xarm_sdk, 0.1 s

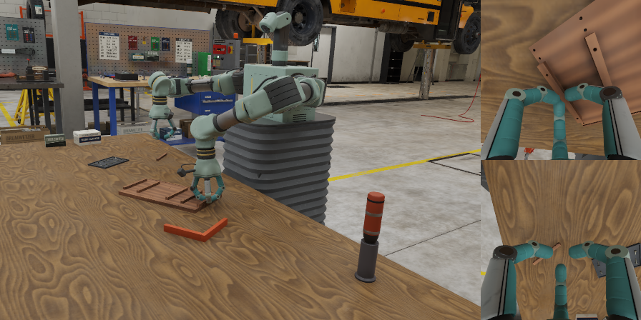R 409 -304 109, 0 1 -100, 91 -42 0, 28, tips 0 -22 132, 19 11 132, -19 11 132. L 469 228 12, -3 9 -100, 49 -87 -9, 6, tips 0 15 132, 7 -6 130, -6 -6 131. Base. Camera 1091 1311 502, -54 -80 -27, -83 55 4
right.set_servo_cartesian([409.1, -304.2, 109.4, 180.0, -0.3, 65.5])
right.set_gripper_position(166)
right.move_thumb(0.0, -21.9, 132.5)
right.move_index(18.9, 10.8, 132.5)
right.move_middle(-19.0, 10.9, 132.5)
left.set_servo_cartesian([468.8, 228.0, 11.6, -174.7, -0.8, 29.4])
left.set_gripper_position(34)
left.move_thumb(0.0, 14.6, 131.6)
left.move_index(6.7, -6.4, 130.0)
left.move_middle(-5.9, -6.3, 130.6)
base.move(0.0, 0.0, 0.0)

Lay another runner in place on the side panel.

right.set_servo_cartesian([409.2, -304.2, 109.3, 180.0, -0.4, 65.5])
right.set_gripper_position(167)
right.move_thumb(0.0, -22.4, 132.8)
right.move_index(19.0, 11.0, 132.6)
right.move_middle(-19.1, 10.6, 133.0)
left.set_servo_cartesian([468.2, 228.4, 11.3, -174.7, -0.8, 29.4])
left.set_gripper_position(52)
left.move_thumb(0.0, 17.1, 131.5)
left.move_index(8.7, -7.4, 130.0)
left.move_middle(-7.4, -7.3, 130.6)
